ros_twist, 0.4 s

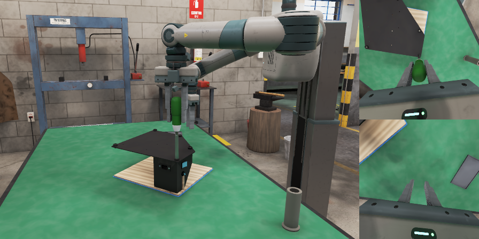R 494 -51 113, 0 0 -100, 27 -96 0, 36. L 569 457 271, 0 -1 -100, -96 26 0, 36. Base. Camera 578 1355 486, -2 -97 -24, -100 2 0

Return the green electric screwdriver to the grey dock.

right_twist: {linear: {x: 0.000, y: -0.001, z: 0.000}, angular: {x: 0.00, y: 0.00, z: 0.00}}
right_gripper: {position: 0.036}
left_twist: {linear: {x: -0.134, y: 0.076, z: 0.062}, angular: {x: 0.01, y: 0.00, z: 0.16}}
left_gripper: {position: 0.026}
cmd_vel: {linear: {x: 0.000, y: 0.000}, angular: {z: 0.000}}
